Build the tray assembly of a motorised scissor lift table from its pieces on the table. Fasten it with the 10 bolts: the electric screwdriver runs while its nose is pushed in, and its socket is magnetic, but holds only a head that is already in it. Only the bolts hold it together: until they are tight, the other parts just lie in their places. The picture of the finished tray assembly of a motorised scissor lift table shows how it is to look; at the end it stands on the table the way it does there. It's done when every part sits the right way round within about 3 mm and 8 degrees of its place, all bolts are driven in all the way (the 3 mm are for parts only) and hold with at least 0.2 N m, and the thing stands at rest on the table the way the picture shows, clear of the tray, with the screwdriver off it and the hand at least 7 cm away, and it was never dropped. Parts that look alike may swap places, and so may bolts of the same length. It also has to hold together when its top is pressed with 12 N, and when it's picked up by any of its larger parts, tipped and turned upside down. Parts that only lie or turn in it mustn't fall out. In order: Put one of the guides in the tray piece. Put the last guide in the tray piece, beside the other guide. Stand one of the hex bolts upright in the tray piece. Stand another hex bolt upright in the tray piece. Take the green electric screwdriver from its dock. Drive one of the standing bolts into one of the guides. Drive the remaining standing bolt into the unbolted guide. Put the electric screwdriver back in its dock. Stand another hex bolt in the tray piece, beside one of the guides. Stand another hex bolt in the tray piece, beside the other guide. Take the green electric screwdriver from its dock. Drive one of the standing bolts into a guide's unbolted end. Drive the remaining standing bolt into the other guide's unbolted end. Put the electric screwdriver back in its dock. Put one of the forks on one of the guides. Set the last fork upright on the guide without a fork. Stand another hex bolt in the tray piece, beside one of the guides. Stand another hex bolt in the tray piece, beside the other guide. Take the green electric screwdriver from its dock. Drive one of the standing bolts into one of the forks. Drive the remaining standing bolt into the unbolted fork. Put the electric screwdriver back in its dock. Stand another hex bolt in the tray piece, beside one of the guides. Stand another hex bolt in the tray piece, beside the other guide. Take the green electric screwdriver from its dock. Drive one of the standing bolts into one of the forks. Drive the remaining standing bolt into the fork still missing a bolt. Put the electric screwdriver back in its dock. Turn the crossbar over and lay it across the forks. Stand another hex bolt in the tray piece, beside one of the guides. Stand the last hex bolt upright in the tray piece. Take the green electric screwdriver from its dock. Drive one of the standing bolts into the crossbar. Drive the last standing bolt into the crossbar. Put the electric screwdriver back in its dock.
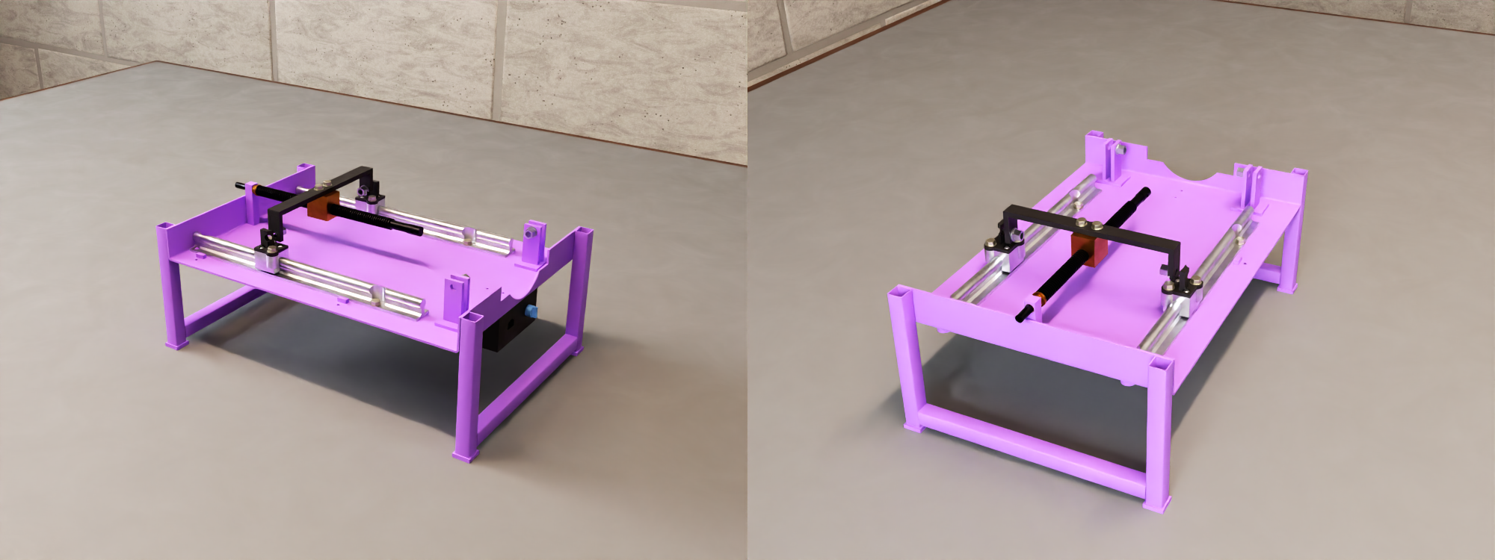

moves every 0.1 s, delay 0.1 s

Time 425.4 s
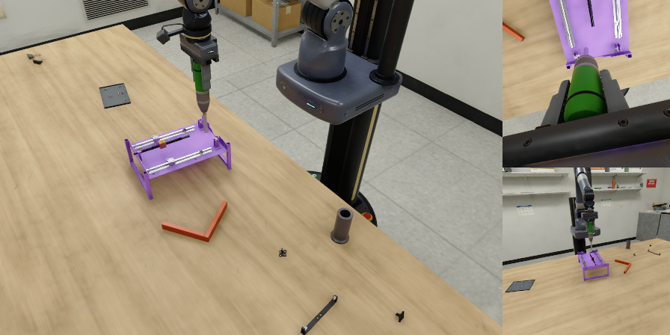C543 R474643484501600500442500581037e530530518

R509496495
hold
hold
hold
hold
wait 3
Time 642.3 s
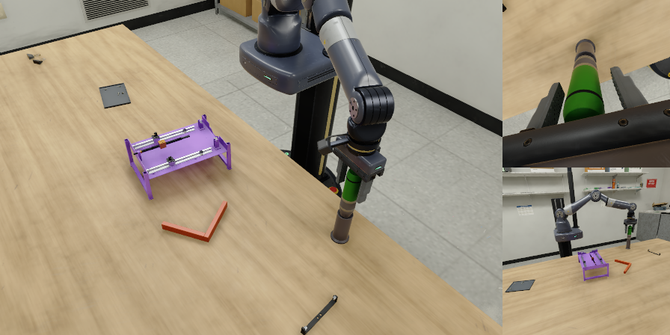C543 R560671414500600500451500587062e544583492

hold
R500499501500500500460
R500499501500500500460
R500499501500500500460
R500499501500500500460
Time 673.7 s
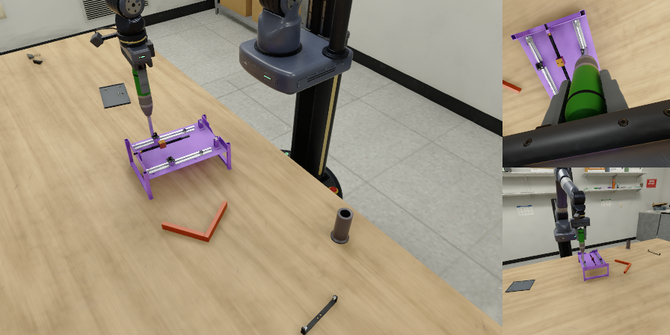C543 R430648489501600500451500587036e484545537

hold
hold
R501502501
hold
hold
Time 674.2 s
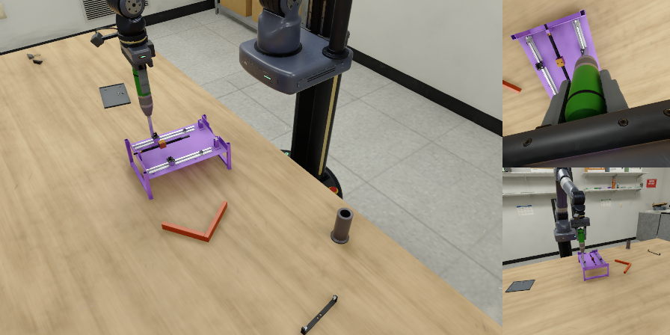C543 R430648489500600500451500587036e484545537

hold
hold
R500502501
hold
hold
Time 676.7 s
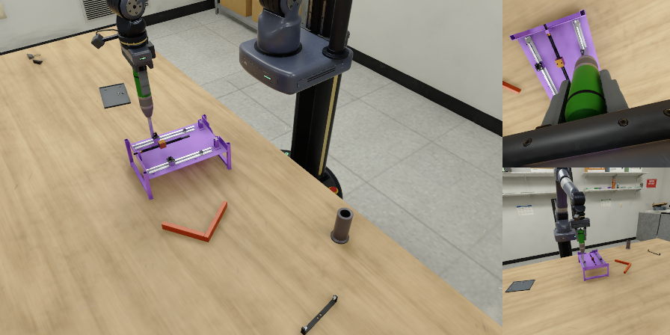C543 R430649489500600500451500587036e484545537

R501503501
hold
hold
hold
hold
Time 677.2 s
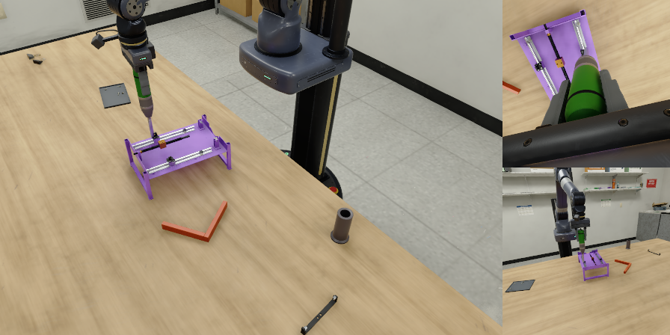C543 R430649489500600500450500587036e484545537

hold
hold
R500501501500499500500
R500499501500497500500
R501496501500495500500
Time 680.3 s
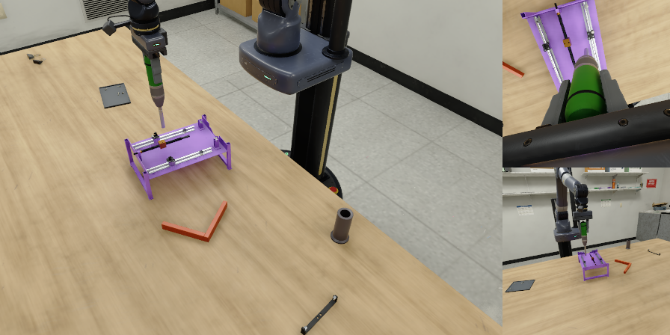C543 R445639487500600500446500584036e496537541

R551498494
R550500495
R547503495
R542504495
R530504497
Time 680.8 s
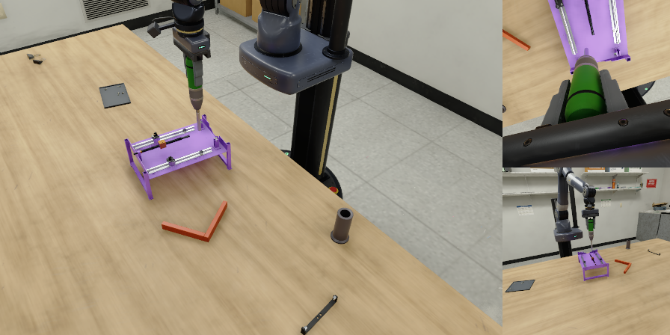C543 R471640483500600500446500584036e508533543

R516503499
R506500500
R502499501
hold
hold
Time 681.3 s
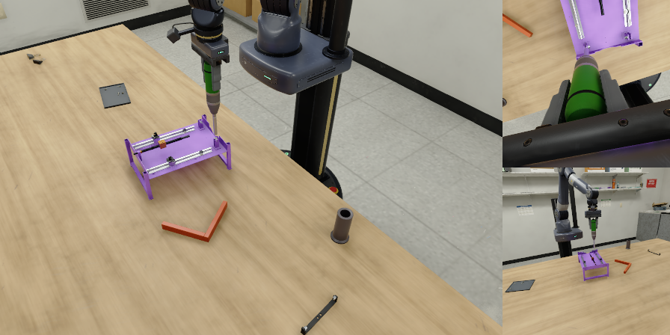C543 R478642482500600500446500584036e510533542

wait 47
R501500501
R502502501
R502504501
R500505501
R500504501
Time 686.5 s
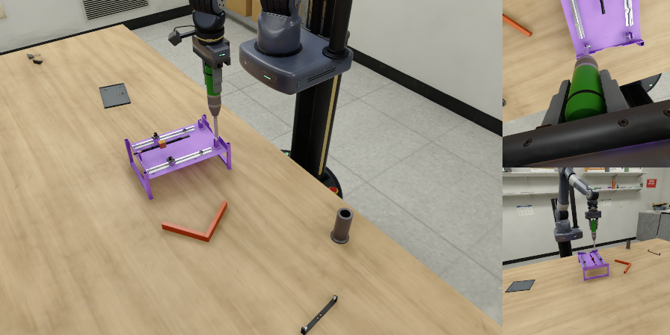C543 R478644482500600500446500584036e509533541

R500503501
R499502501
R499502501
R499504501
hold
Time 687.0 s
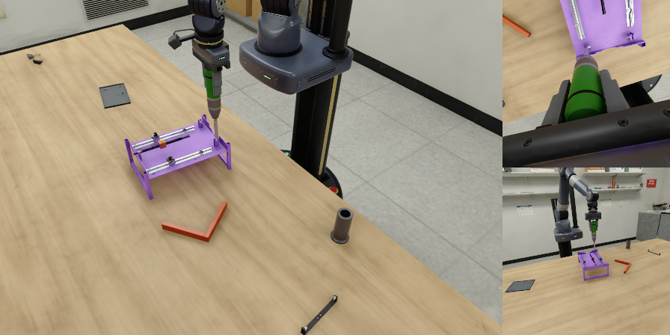C543 R478646482500600500446500584036e509534540

R500502501
hold
hold
R500501500
hold
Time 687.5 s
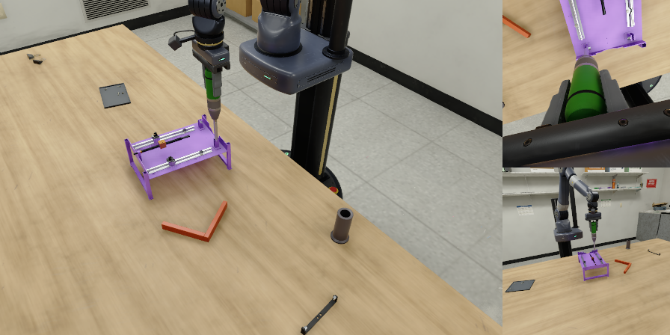C543 R478646481500600500446500584036e509534540

R500501501
hold
R501501502
R500501502
R500500502
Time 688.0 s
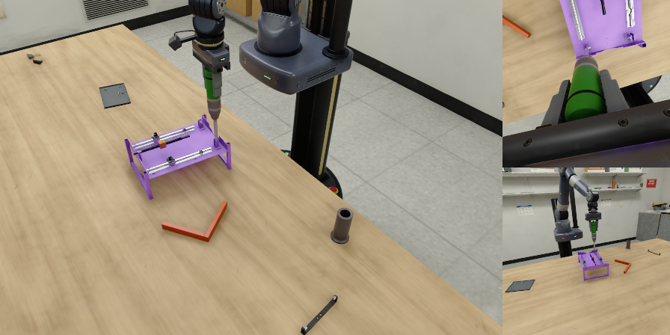C543 R478646482500600500446500584036e509534540

R500498501
R500494501
R500489501
R500483501
R500481501
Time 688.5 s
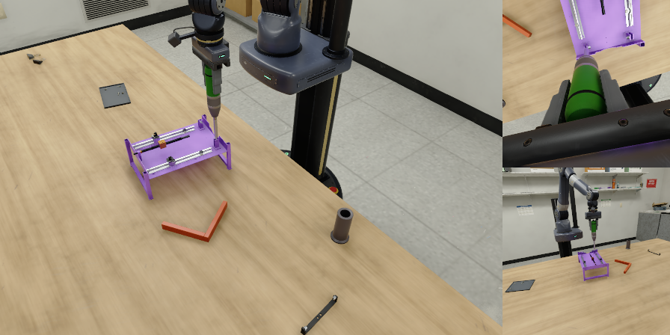C543 R478642482500600500446500584036e510533542

R500483501
R500489501
hold
hold
hold
hold
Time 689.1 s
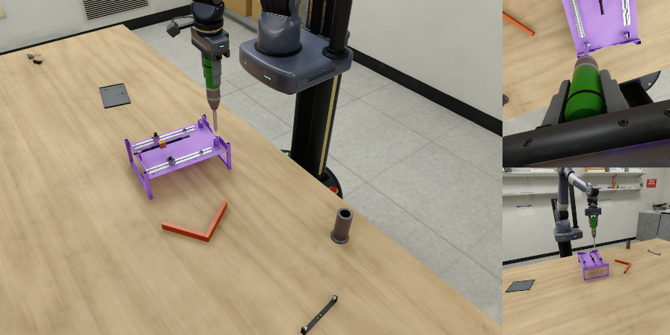C543 R478638481500600500446500584036e511532544

hold
hold
hold
hold
hold
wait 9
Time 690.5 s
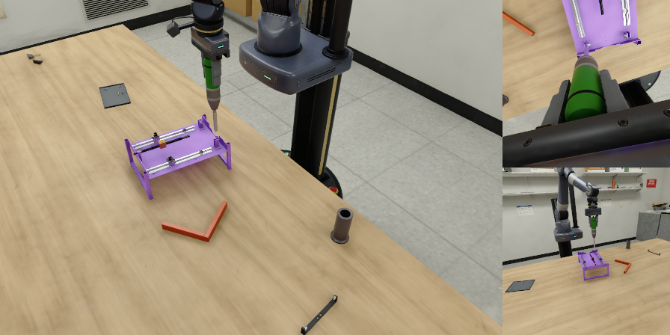C543 R478638481500600500446500584036e511532544

hold
hold
hold
hold
hold
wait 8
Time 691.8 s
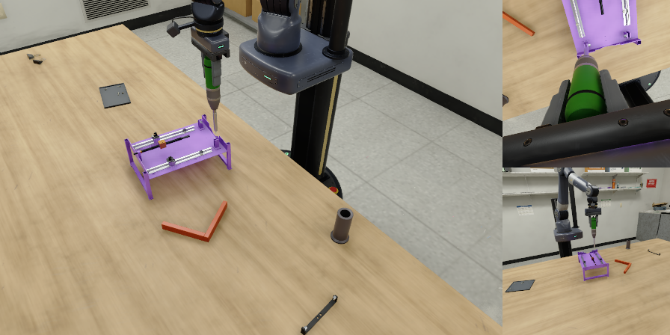C543 R478638481500600500446500584036e511532544

hold
hold
hold
hold
hold
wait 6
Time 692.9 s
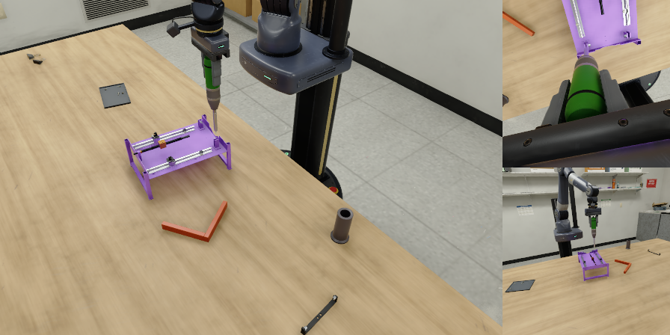C543 R478638481500600500446500584036e511532544

hold
hold
hold
hold
hold
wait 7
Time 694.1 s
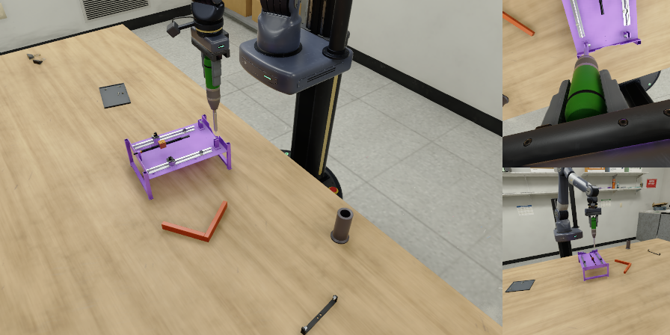C543 R478638481500600500446500584036e511532544

hold
hold
hold
hold
hold
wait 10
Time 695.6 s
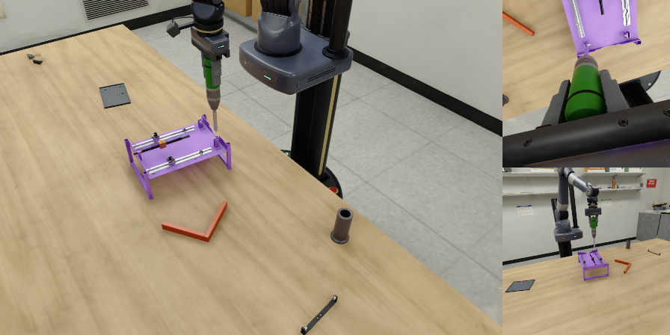C543 R478638481500600500446500584036e511532544

hold
R497498500
R494499498
R487501492
R479502486
R470502479
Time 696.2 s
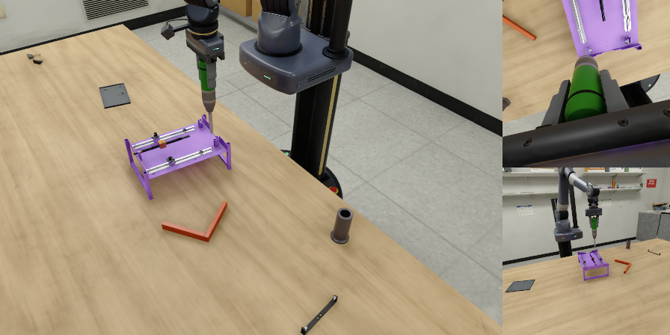C543 R472639478500600500446500584036e507534540

R463503474
R460503472
R461503474
R470504480
R480505487
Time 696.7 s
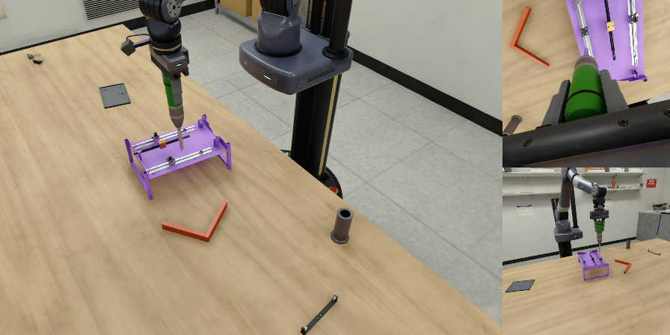C543 R452642464501600501446500584036e495546527

R490504494
R496503500
hold
hold
hold
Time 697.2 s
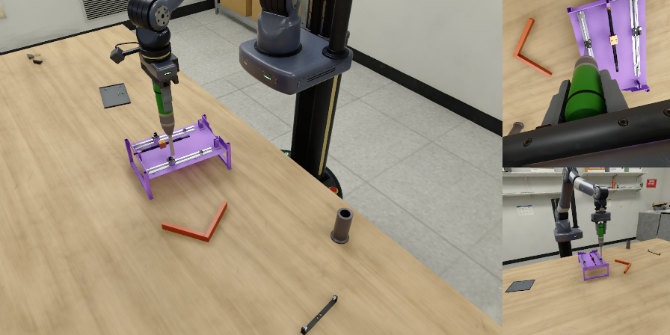C543 R449644462500600500446500584036e493548525

R501498501
hold
hold
hold
hold
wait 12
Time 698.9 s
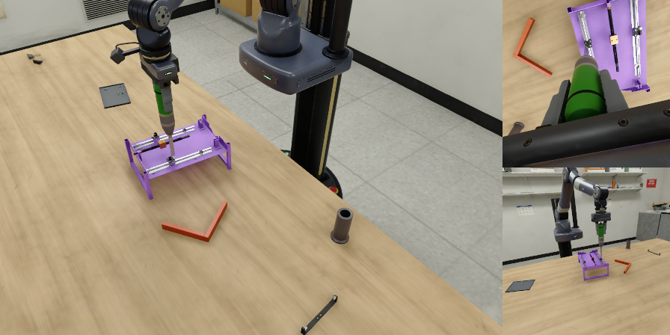C543 R450644462500600500446500584036e493548525

hold
hold
hold
hold
hold
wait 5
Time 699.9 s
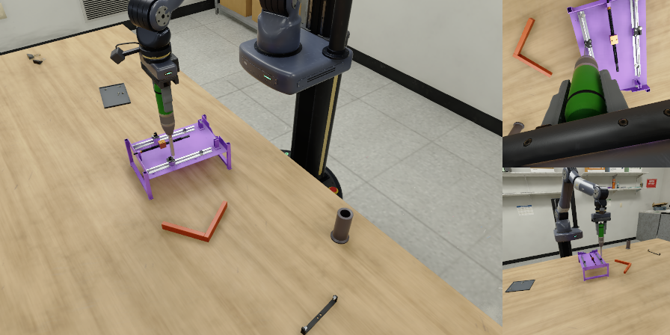C543 R450644462500600500446500584036e493548525

hold
hold
hold
hold
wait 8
R500498502
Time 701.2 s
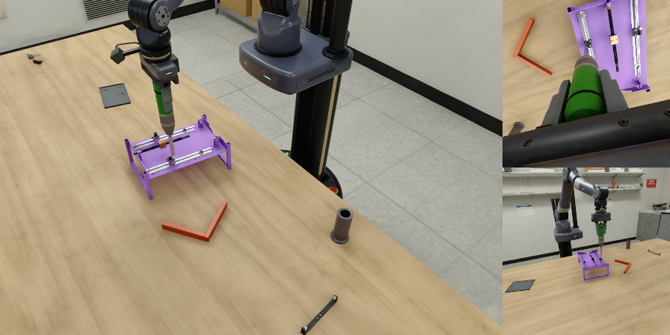C543 R450644462500600500446500584036e493548525

R500499501
R499500501
R500500501
R500501502
R501502502
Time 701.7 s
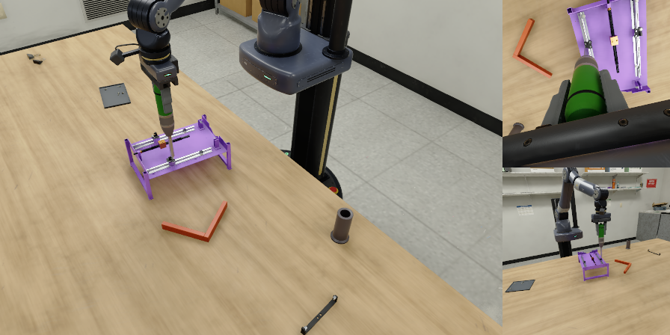C543 R449645462500600500446500584036e492549524

R501502501
R501502501
R500502502
R500501502
R500501501
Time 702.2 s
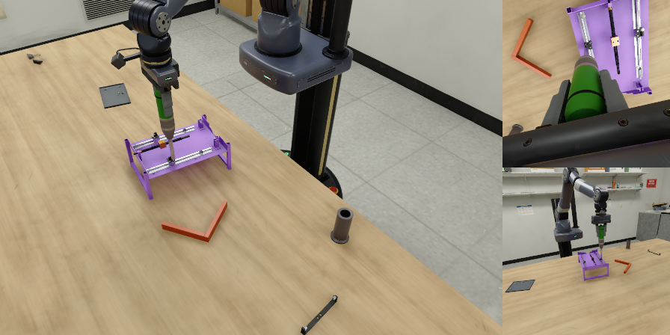C543 R449648462500600500446500584036e492549524

R500501501
R500498502
hold
hold
hold
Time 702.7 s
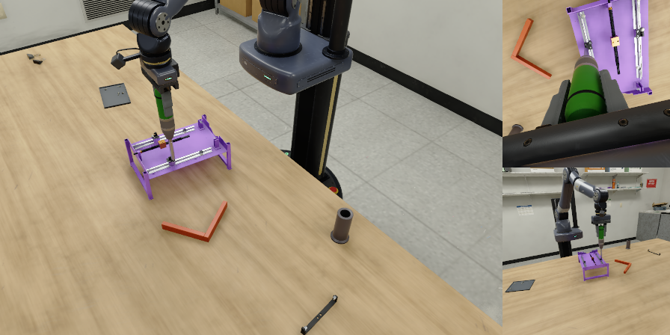C543 R449648462500600500446500584036e492549524

hold
hold
hold
hold
hold
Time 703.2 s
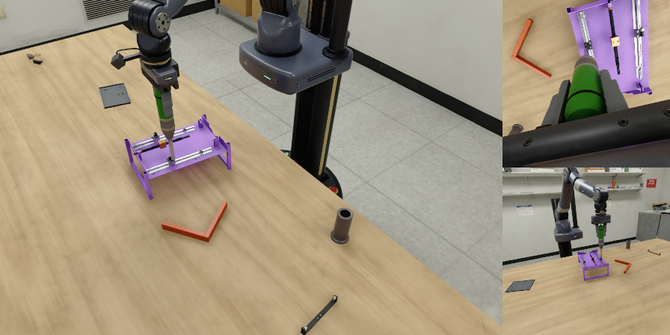C543 R449648462500600500446500584036e492549524

hold
hold
R500498501
hold
R500499501
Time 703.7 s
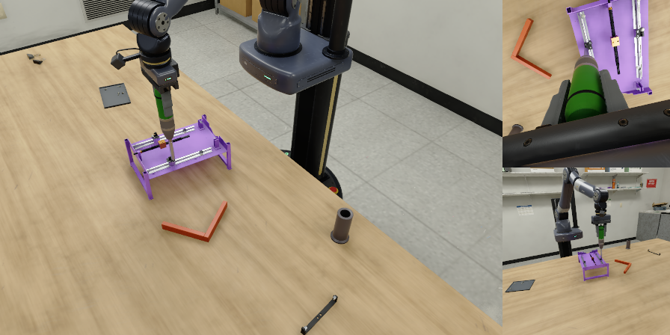C543 R449648462501600500446500584036e492550524

R501500501
R501501501
R501502501
R501503501
hold
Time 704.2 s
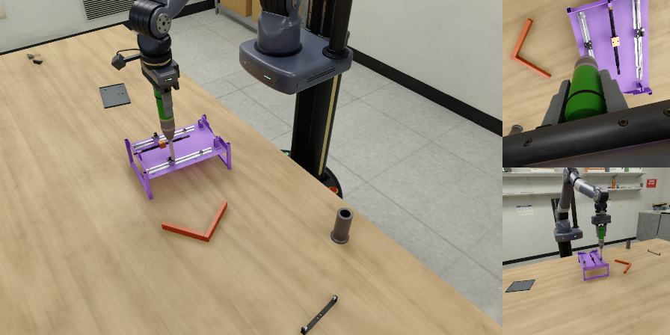C543 R449648462500600500446500584036e492550523

R500502501
hold
hold
hold
hold
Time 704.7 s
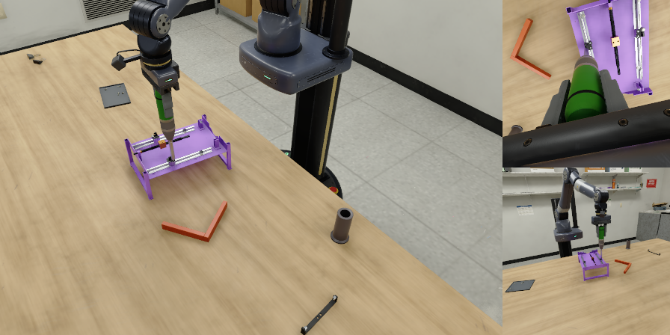C543 R449648462500600501446500584036e492550523

R501502501
R500502501
hold
hold
hold
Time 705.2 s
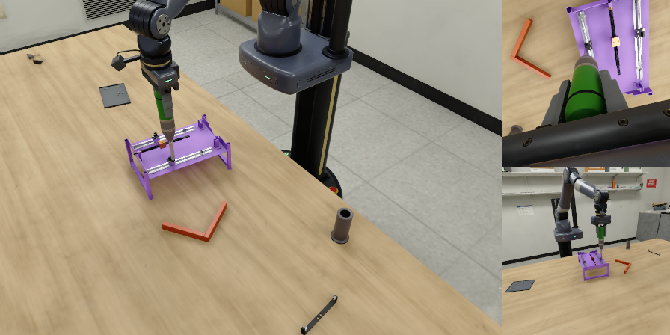C543 R449648462500600501446500584036e492550523

hold
R500502501
hold
R500502501
hold
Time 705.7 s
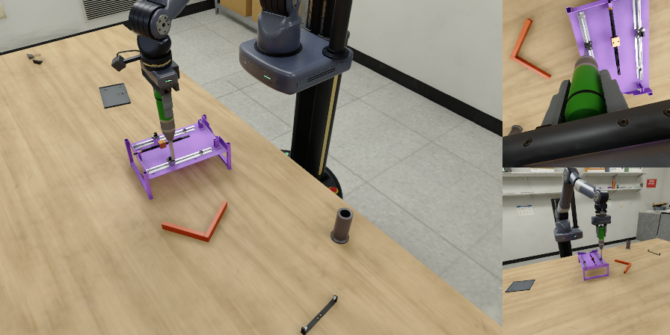C543 R449649462500600501446500584036e492550523

R500502501
hold
R500503502
hold
R500502501
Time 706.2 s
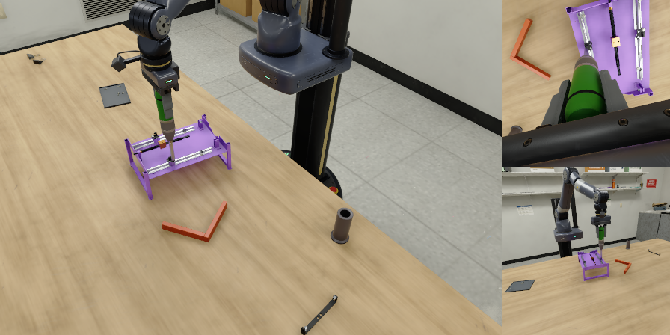C543 R449649462500600500446500584036e492550523

hold
hold
hold
hold
hold
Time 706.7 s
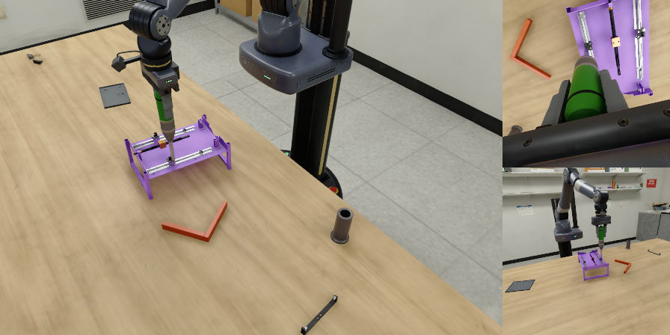C543 R449649462500600500446500584036e492550523

hold
R500503501
hold
hold
hold
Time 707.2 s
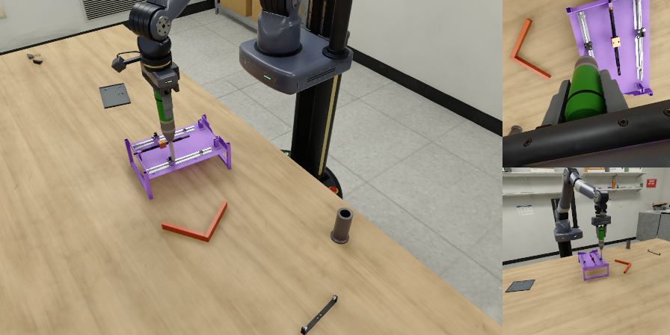C543 R449649462500600501446500584036e491550523

hold
R501503501
hold
hold
hold
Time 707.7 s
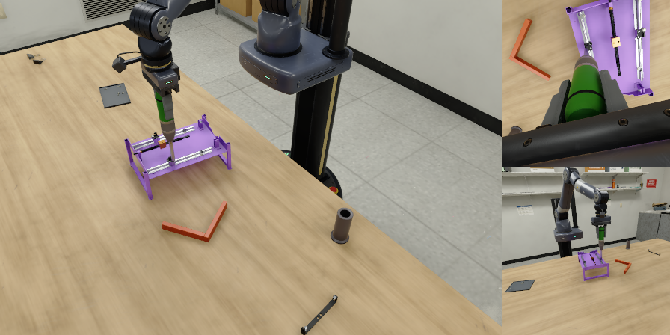C543 R449649462500600501446499584036e492550523

R500502501
R500502501499501500500
hold
hold
R500501501499499500500
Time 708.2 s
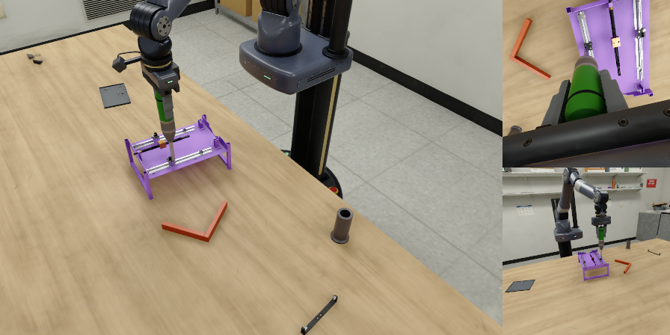C543 R449649462500600500446500584036e492550523

R500498501499497500500
R500496501499495500500
R500495501
R500494501
hold
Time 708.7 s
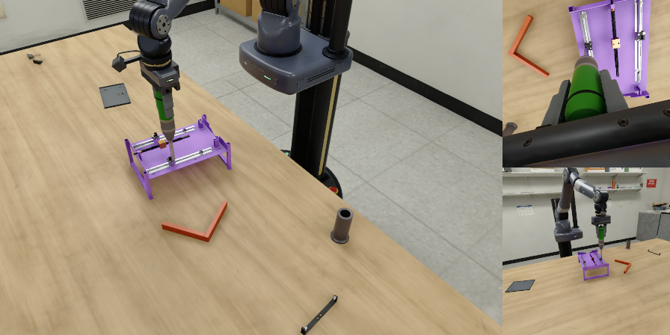C543 R449648462500600500442500581036e492550524

hold
hold
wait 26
R501497502
R501495502
R501493501
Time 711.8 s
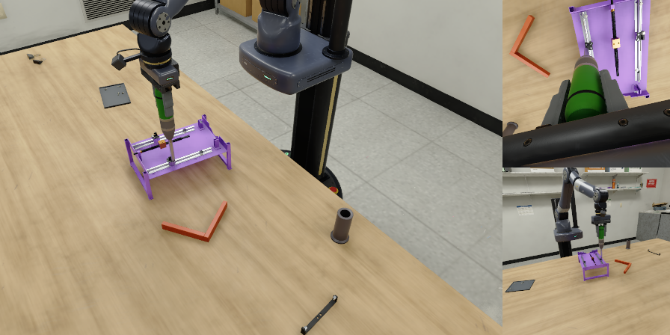C543 R449647462500600500442500581036e492549524

R501489501
R502485500
R508486498
R516491495
R527496490
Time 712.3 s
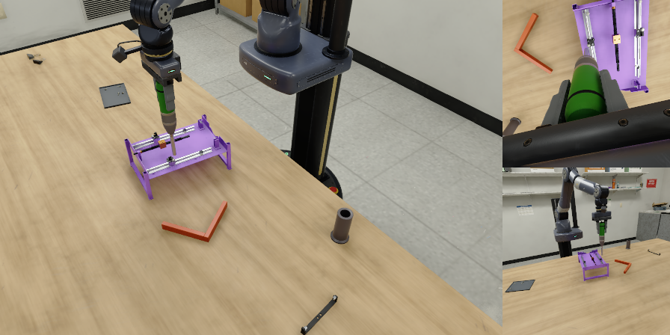C543 R453642460500600500442500581036e495547525

R537498485
R545499483
R548500482
R548500481
R548500480
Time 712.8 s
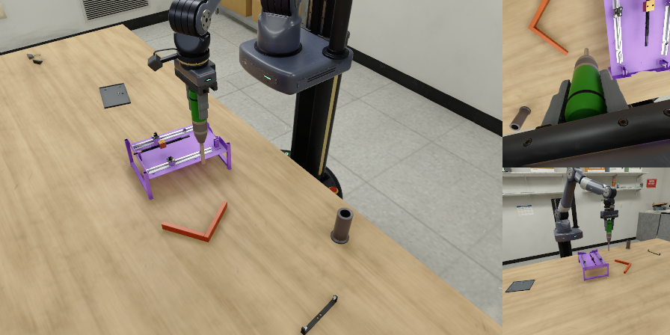C543 R477643450500600500442500581036e505546520

R548499481
R548498482
R547499482
R548500482
R547499481
